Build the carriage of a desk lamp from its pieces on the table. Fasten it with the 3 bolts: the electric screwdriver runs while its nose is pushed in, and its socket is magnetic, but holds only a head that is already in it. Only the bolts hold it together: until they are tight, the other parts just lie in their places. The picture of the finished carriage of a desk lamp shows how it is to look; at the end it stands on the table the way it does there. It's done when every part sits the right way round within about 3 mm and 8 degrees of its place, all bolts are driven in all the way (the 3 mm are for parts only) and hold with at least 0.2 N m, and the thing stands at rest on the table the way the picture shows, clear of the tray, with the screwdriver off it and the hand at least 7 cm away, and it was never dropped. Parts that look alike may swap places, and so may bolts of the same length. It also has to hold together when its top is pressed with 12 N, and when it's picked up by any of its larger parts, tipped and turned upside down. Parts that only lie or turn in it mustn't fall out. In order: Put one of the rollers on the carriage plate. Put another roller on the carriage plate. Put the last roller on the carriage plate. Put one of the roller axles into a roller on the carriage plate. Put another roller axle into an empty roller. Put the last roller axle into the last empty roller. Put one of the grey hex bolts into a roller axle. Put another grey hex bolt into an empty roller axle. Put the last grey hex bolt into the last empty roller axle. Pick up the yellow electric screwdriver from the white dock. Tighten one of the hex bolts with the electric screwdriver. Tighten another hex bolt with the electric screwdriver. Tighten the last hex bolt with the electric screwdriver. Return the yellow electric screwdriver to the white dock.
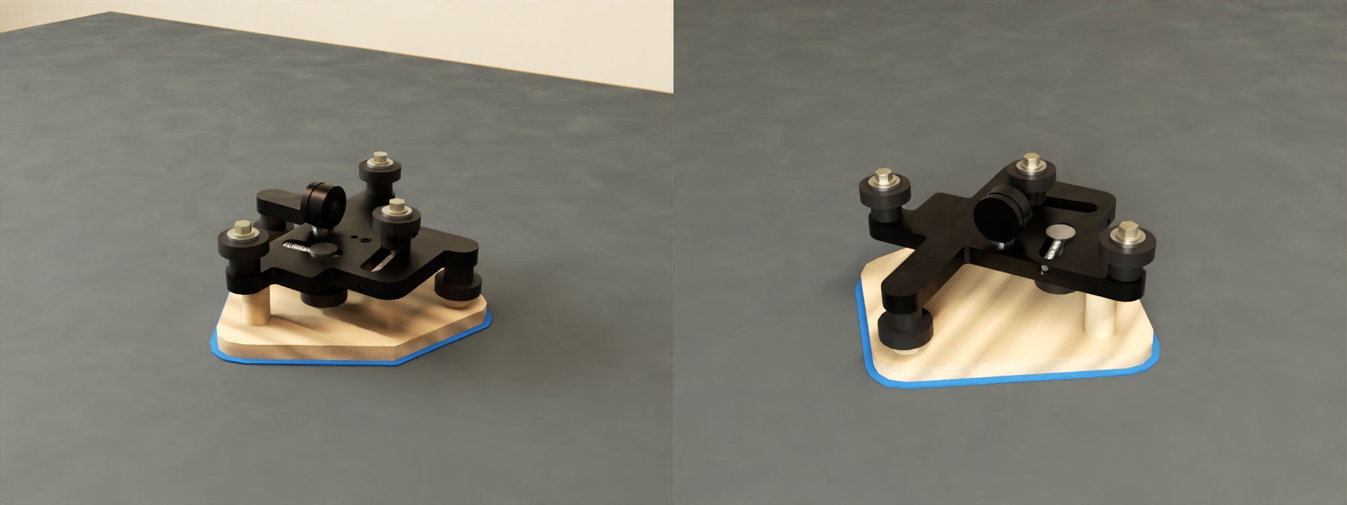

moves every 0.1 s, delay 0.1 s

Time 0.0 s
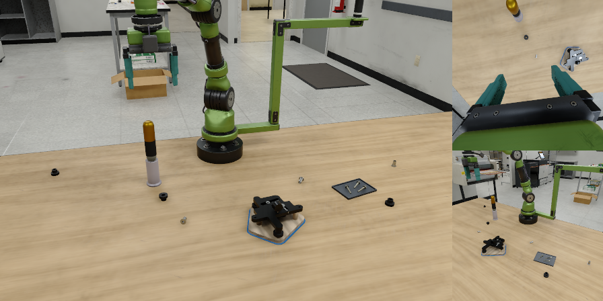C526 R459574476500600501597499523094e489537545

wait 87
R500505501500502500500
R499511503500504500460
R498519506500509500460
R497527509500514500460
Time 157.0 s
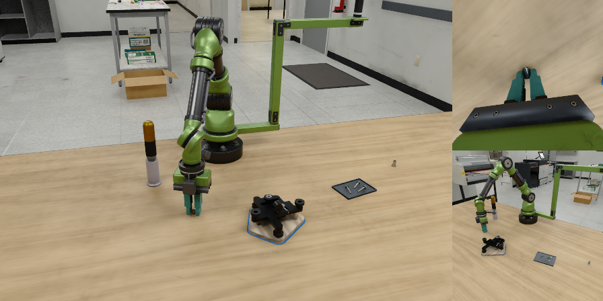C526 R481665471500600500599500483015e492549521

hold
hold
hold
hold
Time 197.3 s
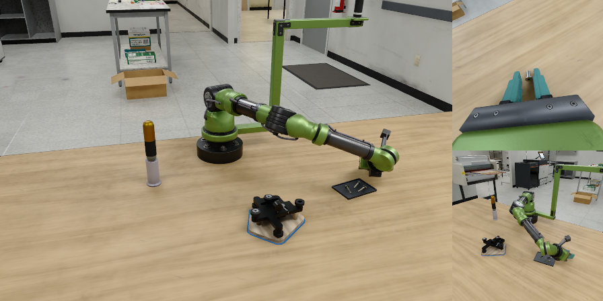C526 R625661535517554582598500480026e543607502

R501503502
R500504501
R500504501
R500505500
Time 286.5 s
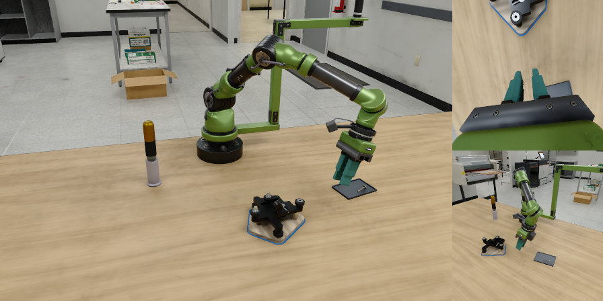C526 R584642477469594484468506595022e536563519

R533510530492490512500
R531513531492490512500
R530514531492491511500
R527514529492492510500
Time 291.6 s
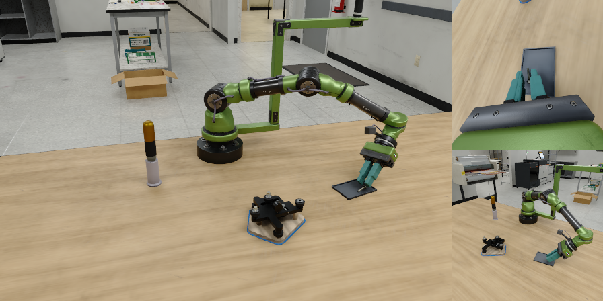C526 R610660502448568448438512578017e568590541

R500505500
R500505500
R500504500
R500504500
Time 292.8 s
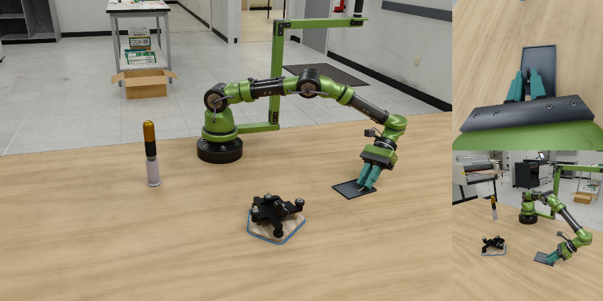C526 R610662502448568448438512578017e569591541

hold
hold
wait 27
R500499500
R500495500
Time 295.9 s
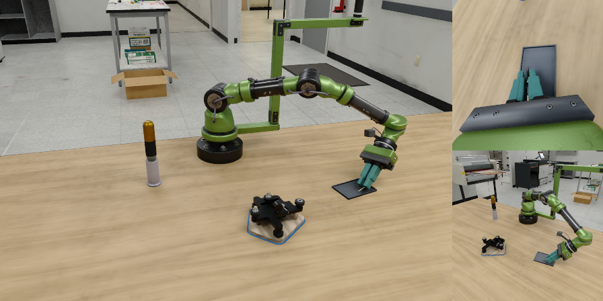C526 R610662502448568448438512578011e569591541

R498489500
R495482498502502498500
R490477493504504495500
R482476486508507491500
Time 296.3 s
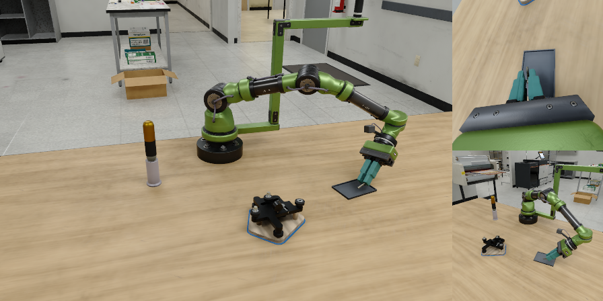C526 R609659502448568448438512578011e567587540

R475477482511510487500
R471479480511511485500
R470482481510511484500
R470485481510511482500
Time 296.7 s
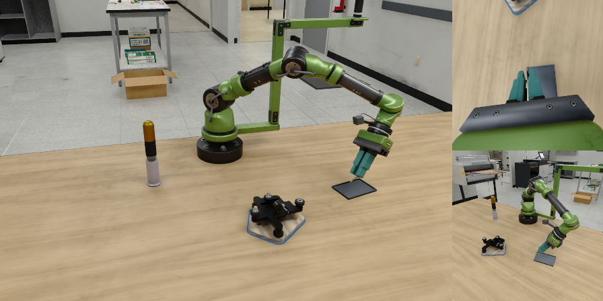C526 R598647494457584466452511587011e552570529

R471488481510512481500e447474477
R471491481509512481500
R470493481508512480500
R469494482507513479500
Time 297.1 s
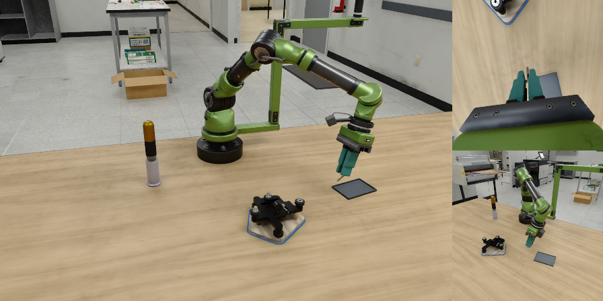C526 R585642486479597485471509595011e529558519

R470496482505513479500
R470498481504513478500
R470498480503513478500
R471499480502513478500
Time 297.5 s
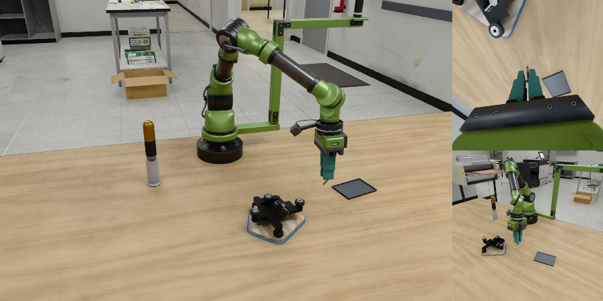C526 R574640479506600494490507599011e506551519

R471499481501513478500e450501503
R472500482500513479500
R475500484498512482500
R480500487498509485500
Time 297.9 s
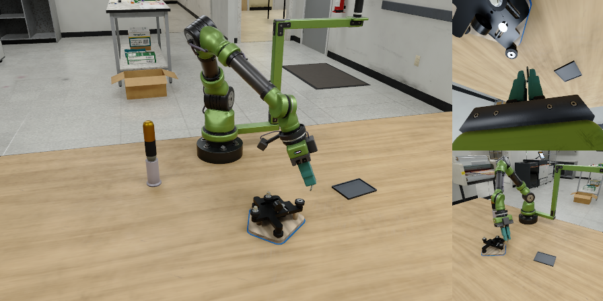C526 R561640470538592492513504599011e484550520

R484500490498507489500
R489500493498505493500
R494502496499503496500
R498504499
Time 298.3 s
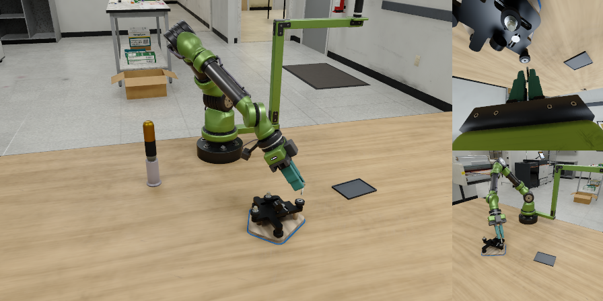C526 R553640465555582483527503596011e472554522

R499506500
R500506500500500500500
R500504500
hold
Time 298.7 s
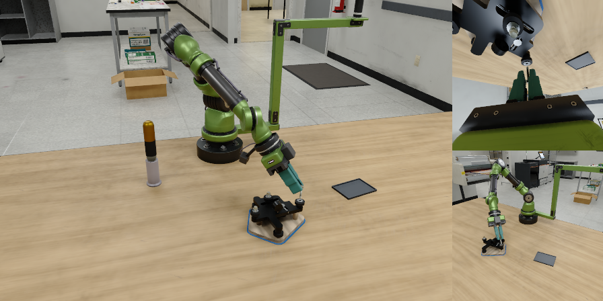C526 R552642465556580481528502596011e471555521

hold
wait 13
R499500500
hold
hold
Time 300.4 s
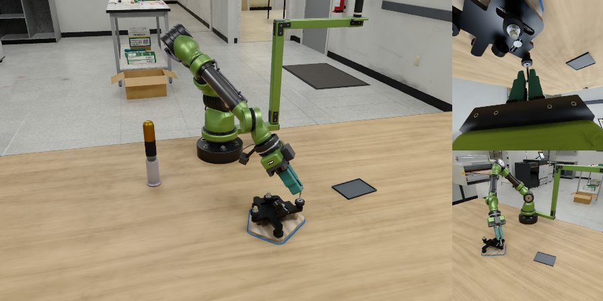C526 R551642465556580481528502596011e471555521

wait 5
R500501500
R500503500
R500504501
R500503500
R500503500
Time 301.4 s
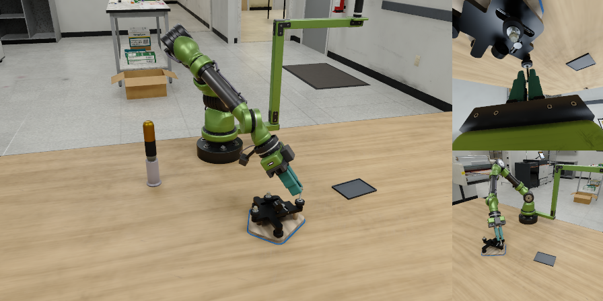C526 R552643465556580481528502596011e471555520

R500503500
R500504500
R500504500
R500504501
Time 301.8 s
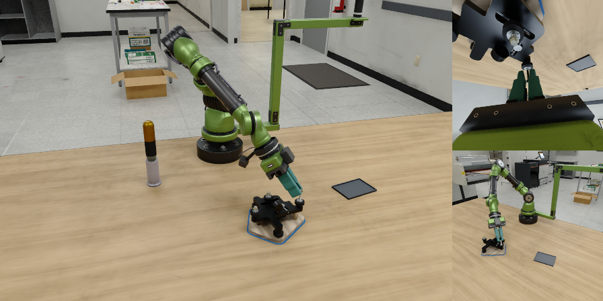C526 R551644465556580481528502596011e471556519

R500505500
R500505499
R500505499
R500505500
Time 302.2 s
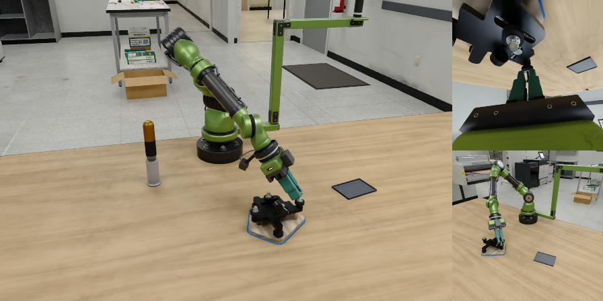C526 R552646465556580481528502596011e471557518

R500505500
R500504500
hold
hold
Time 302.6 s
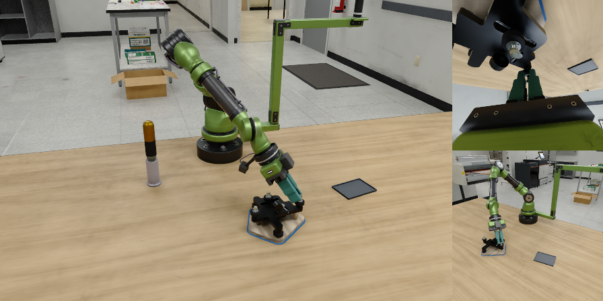C526 R552649465556580481528502596011e471558517

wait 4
R500500500499500500500
R500501500498500500500
hold
hold
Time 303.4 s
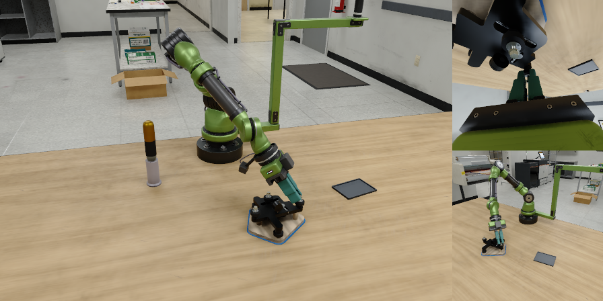C526 R551649465556580480528504596011e471558517

hold
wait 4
R500500500500500500514
R500500500500500500509
hold
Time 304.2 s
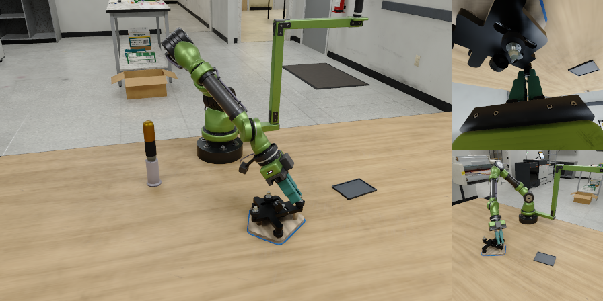C526 R552649465556580480528504596011e471558517

hold
hold
hold
hold
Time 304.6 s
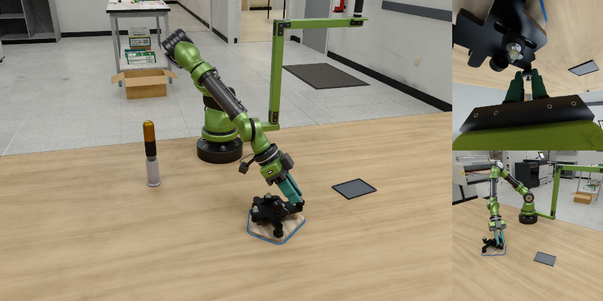C526 R552649465556580480528504596020e471558517

hold
hold
hold
hold
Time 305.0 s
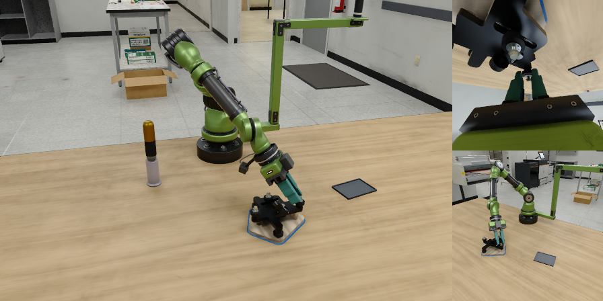C526 R552649465556580480528504596020e471558517

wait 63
R500499500
R500495500
R499490500500500500536
R493482501
R486475503501500502500
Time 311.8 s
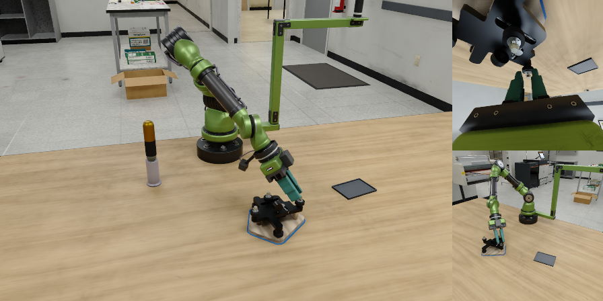C526 R551646465556580480528504596020e471557519

R475471506502500503500
R467472507502500504500e498478536
R467476508502500504500e522469540
R471479507501499503500e537469538
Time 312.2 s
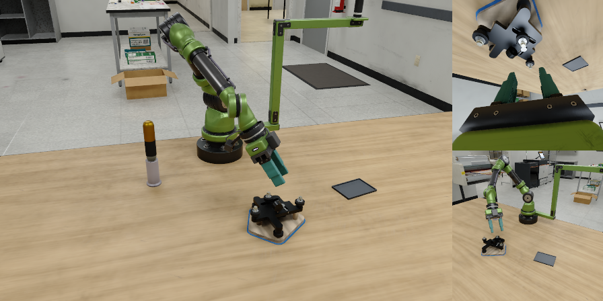C526 R539634467552583482528503596054e468549531

R472479507501499503500
R467478509501500504500
R461477513502500505500
R460476516502500505500
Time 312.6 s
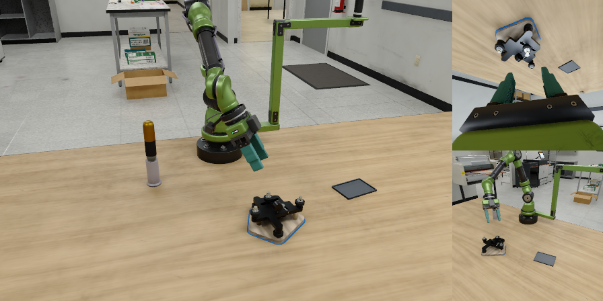C526 R525624471548586483528503596056e483538547

R459478517502500505500
R457480519503500506500
R455482521503500507500
R455484523503499508500
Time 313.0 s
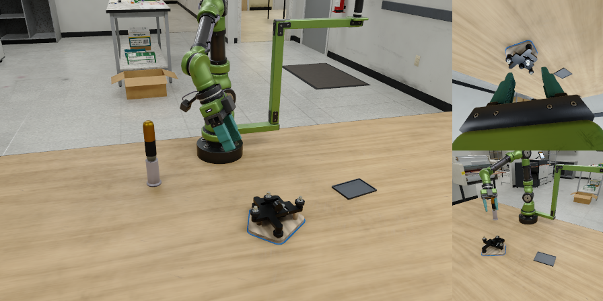C526 R506614479541590486528503596056e496534558

R455486524503499508500e505499513
R454489524503500508500
R452491526504500509500
R452495526504500510500
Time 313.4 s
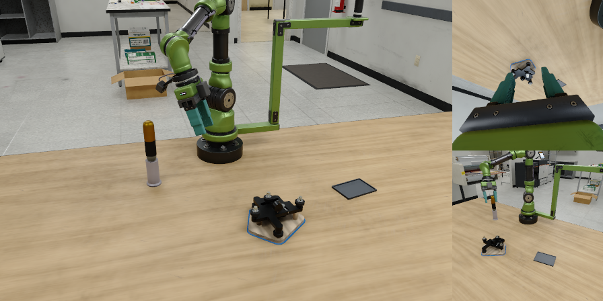C526 R487608490530595489527502596056e500534565

R453497526504499510500
R453498526504499510500
R453499526504500511500e496500505
R455499525504500511500
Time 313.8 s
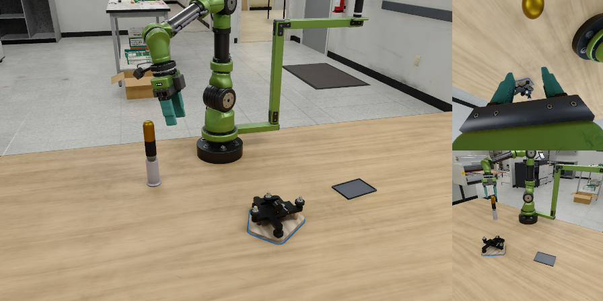C526 R469606500518598494526502597056e501534567

R460498523504500509500
R466498520503500508500
R474498516502500506500
R482498511502500504500
